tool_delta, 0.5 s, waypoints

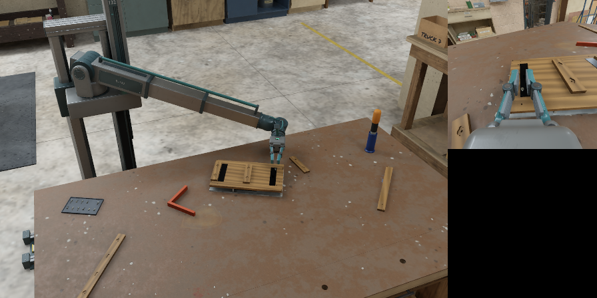R 207 1126 1556, -17 15 -97, -98 3 18, 14. Base. Camera 1209, -1 56 83, 100 2 0

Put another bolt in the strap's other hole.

R520660568456497551497 B500500500
